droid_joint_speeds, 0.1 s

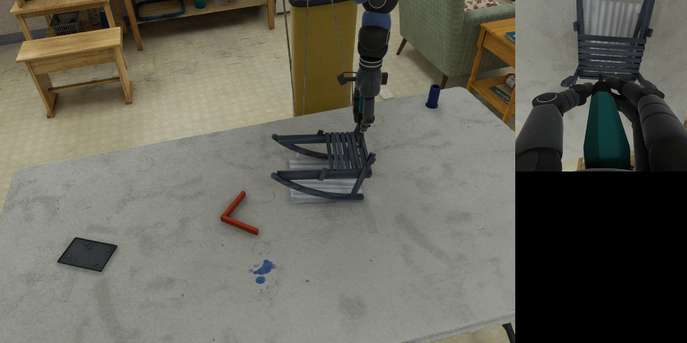R joints 101 28 -123 84 -65 13 -20, 867 -221 262, -2 -1 -100, -97 25 2, 18, tips 0 -23 176, 15 16 177, -15 18 177. Torso joints 877. Base. Camera 1865 -703 1038, -74 11 -66, 21 97 -7

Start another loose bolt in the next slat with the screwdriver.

[0.00, -0.03, -0.10, -0.03, 0.10, 0.02, 0.01, 0.98, 0.000, 0.000, 0.000, 0.000, 0.000, 0.000, 0.000, 0.000, 0.000, -0.009, 0.000, 0.000, 0.00]
